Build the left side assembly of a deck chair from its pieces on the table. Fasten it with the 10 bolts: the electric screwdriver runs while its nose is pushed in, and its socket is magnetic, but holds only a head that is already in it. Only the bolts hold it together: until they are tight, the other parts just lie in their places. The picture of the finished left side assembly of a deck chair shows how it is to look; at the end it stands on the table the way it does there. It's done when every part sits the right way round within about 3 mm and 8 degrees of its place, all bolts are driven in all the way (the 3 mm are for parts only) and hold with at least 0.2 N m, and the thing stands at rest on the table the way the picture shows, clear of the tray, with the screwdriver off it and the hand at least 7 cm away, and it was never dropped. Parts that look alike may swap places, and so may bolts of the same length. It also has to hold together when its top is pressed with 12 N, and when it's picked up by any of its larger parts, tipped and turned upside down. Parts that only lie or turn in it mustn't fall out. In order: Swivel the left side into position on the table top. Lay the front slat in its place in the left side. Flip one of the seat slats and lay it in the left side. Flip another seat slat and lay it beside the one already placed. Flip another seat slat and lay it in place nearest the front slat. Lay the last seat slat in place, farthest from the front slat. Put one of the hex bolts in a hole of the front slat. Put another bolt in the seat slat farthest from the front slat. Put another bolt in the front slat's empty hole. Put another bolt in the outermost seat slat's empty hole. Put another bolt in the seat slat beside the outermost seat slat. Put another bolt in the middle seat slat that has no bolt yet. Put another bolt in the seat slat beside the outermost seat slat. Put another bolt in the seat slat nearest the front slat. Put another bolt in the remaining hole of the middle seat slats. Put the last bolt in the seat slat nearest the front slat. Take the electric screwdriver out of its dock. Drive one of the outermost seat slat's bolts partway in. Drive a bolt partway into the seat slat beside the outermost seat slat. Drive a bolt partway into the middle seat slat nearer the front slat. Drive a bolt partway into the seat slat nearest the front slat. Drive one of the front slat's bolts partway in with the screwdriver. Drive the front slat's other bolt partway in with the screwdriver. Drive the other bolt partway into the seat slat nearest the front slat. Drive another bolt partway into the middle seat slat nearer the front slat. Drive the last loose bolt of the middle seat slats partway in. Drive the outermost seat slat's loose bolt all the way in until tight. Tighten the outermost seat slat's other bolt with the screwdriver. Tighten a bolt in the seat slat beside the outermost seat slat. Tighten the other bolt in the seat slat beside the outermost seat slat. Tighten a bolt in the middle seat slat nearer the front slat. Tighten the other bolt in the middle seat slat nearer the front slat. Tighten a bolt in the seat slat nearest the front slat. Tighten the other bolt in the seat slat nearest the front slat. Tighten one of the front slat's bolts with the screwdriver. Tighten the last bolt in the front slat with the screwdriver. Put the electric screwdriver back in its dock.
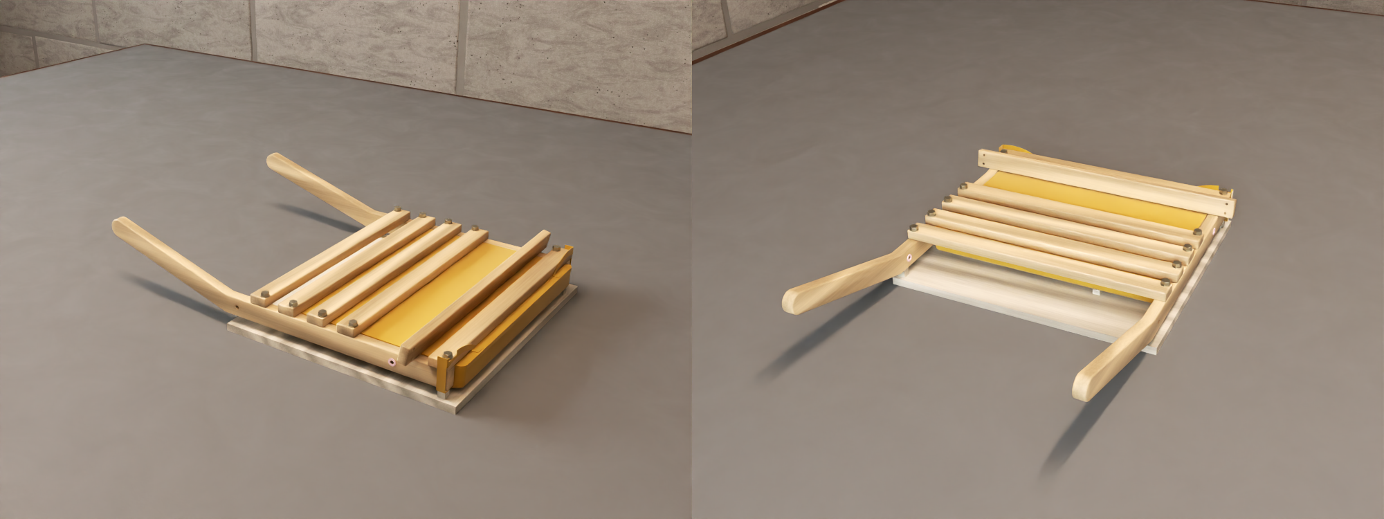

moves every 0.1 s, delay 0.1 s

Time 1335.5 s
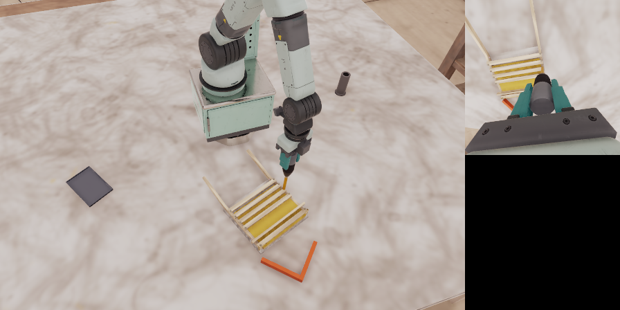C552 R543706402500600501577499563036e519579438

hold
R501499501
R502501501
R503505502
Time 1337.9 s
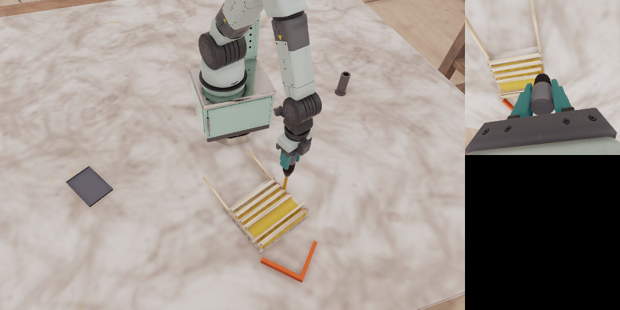C552 R543707402500600501577499564036e519579438

hold
hold
hold
hold
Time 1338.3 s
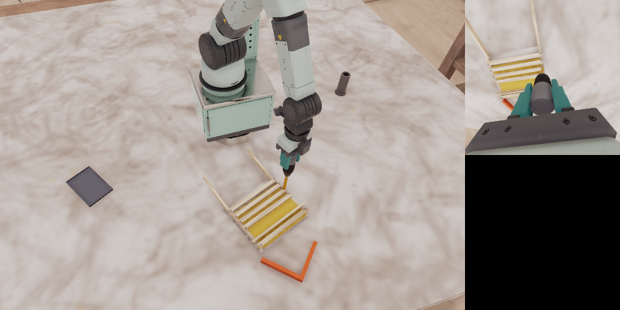C552 R543706402500600501577499564036e519579438

hold
hold
R501499501
R502501501
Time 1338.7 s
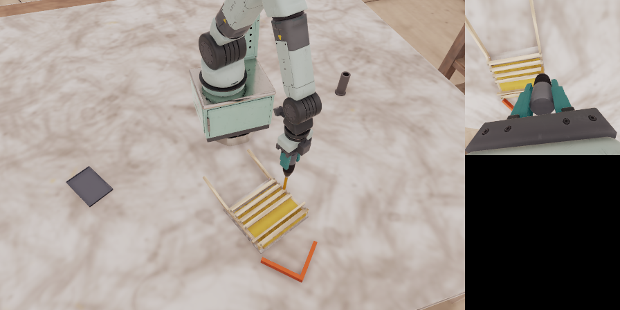C552 R543706402500600501577499563036e520579438

R503505503
R502505502
R499499500
R497497499
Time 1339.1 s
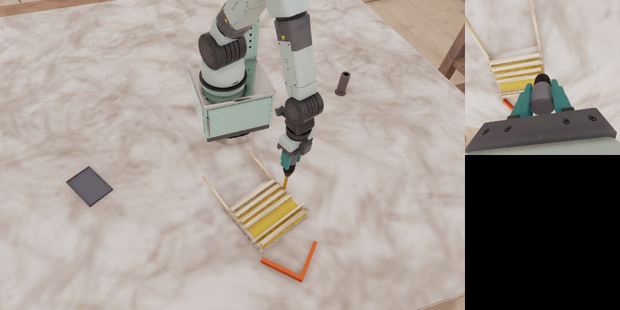C552 R544707402498600500577501564036e521579439

hold
R499499500
hold
hold
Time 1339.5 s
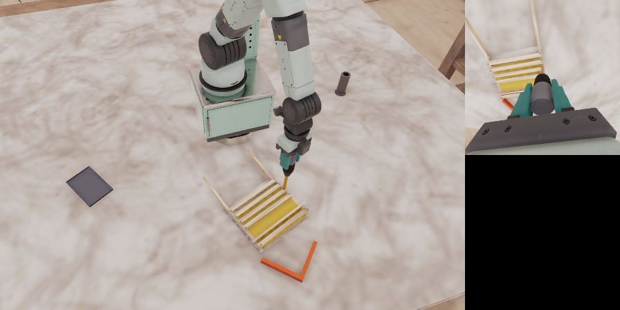C552 R543707402500600501577499564036e519579438

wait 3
R500499500
R501499501
R502500501
R503504502
R503507502
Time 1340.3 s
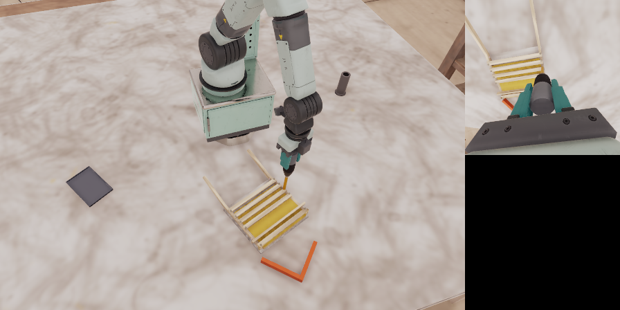C552 R544707402499600501577500563036e520579439

R501502501
R499496500
R499497500
hold
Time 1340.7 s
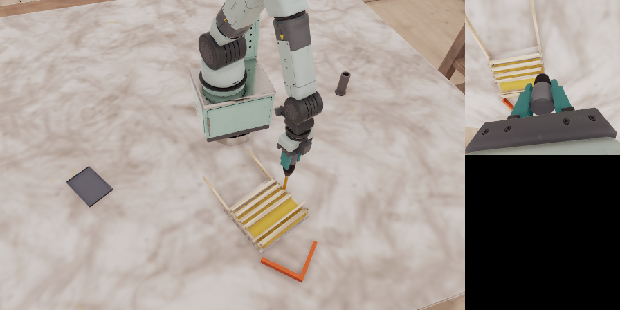C552 R544707402499600501577500564036e520579439

hold
hold
R500499500
hold
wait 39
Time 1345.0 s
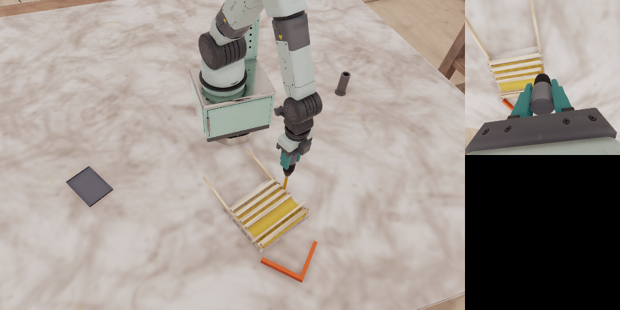C552 R544706402500600501577500564036e520579438

hold
hold
hold
hold
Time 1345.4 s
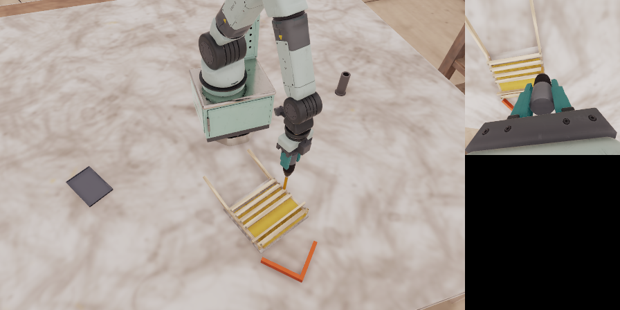C552 R544706402500600501577500564036e520579438

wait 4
R500498500
R500497500
R502497498502500501500
R505497494505500504500
R507498491507500506500
R508499489507500506500
